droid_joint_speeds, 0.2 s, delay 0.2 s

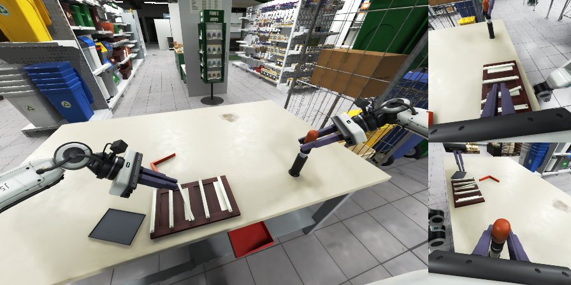R joints 60 82 -61 64 -45 78 -83, 490 -495 174, 40 64 -65, 85 -53 0, 35. L joints 72 44 -79 98 -68 55 -51, 471 28 131, -2 -74 -67, -100 3 0, 8. Torso joints 313. Base. Head -16 38. Camera 153 -24 535, 76 -22 -62, -28 -96 0

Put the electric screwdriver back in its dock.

[-0.01, 0.01, 0.00, 0.01, 0.02, 0.00, 0.00, 0.45, 0.00, 0.00, 0.00, 0.00, 0.00, 0.00, 0.00, 0.93, -0.001, 0.000, 0.000, 0.00, 0.00, 0.00]
